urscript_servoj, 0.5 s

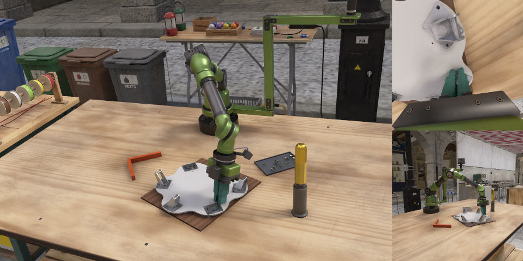R joints -8 51 28 77 -57 62 56, 514 196 33, 20 -10 -98, 42 91 -1, 8. Camera 1436 589 783, -80 -39 -45, -39 92 -10
servoj([-0.1405, 0.8949, 0.4825, 1.3476, -0.9969, 1.0867, 0.9829])
rq_move(232)

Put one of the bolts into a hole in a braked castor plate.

servoj([-0.1426, 0.8972, 0.4804, 1.3490, -0.9981, 1.0819, 0.9882])
rq_move(191)
